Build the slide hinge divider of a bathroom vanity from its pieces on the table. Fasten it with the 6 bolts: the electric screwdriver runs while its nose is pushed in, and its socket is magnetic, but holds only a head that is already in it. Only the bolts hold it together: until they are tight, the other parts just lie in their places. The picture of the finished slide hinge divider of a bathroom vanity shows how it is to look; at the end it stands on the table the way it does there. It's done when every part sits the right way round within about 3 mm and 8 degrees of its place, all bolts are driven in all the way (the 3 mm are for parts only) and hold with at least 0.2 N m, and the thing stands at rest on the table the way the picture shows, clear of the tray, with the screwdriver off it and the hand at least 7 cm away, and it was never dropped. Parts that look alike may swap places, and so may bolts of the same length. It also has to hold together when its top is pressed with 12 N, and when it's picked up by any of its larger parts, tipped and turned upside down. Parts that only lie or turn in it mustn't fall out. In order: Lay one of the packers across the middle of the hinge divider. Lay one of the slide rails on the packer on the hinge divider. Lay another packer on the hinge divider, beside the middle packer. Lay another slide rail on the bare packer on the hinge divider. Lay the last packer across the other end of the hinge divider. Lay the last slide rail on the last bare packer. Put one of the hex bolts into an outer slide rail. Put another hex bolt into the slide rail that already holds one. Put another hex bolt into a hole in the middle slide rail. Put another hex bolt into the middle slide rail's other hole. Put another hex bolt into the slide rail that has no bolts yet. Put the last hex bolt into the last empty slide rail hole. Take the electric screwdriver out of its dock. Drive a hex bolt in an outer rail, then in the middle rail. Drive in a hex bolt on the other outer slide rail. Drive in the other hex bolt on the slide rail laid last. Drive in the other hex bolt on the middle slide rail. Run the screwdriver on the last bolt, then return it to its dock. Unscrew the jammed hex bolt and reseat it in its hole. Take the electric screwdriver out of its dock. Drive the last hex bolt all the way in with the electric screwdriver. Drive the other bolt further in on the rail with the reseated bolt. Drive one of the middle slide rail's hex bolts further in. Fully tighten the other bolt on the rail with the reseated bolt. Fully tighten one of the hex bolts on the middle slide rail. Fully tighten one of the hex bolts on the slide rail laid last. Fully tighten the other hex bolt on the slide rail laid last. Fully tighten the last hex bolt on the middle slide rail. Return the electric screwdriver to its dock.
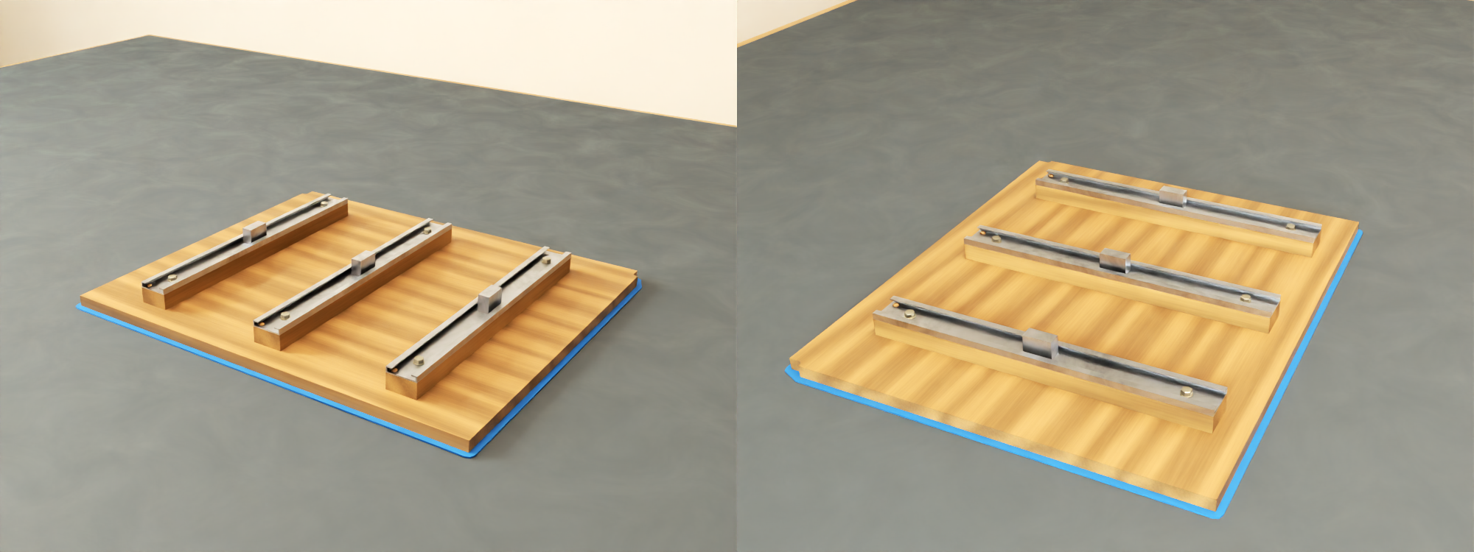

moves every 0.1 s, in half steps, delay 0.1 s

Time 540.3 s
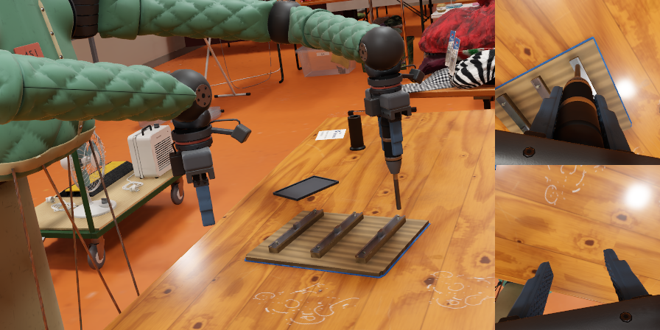C517 R466614552500600499513499401060e381520466 L560619620502600502529502404035e516554740

hold
hold
hold
hold
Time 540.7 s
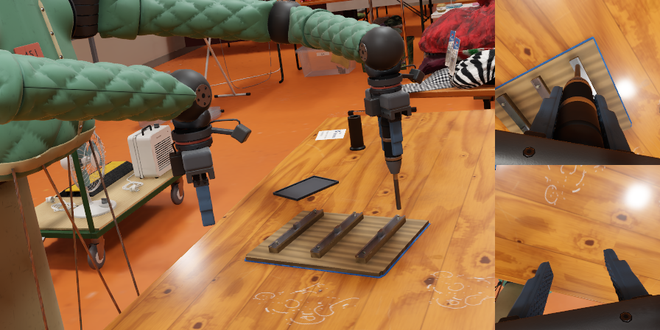C517 R466614552500600499513499401060e381520466 L560619620502600502529502404035e516554740

hold
hold
hold
hold
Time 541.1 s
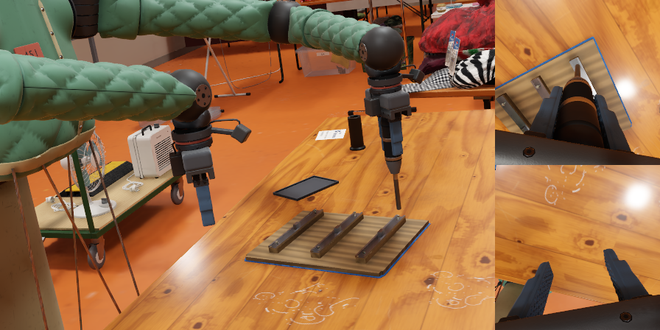C517 R466614552500600499513499401060e381520466 L560619620502600502529502404035e516554740

hold
hold
hold
hold
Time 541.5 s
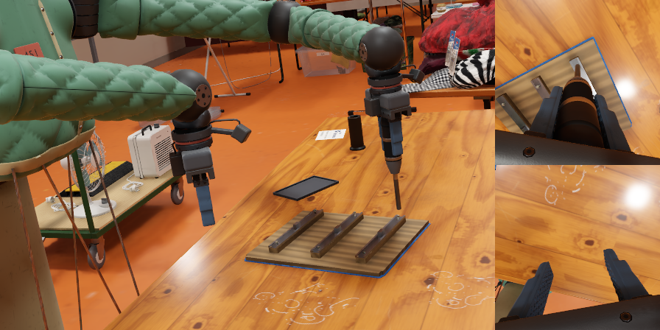C517 R466614552500600499513499401060e381520466 L560619620502600502529502404035e516554740

hold
hold
hold
hold
